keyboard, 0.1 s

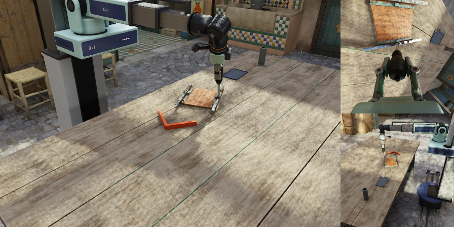R 201 428 1096, 14 89 43, 29 -46 84, 37. Base. Camera 610, 0 50 87, 100 0 0

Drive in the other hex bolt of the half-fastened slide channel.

> r2 s1 i1 x37
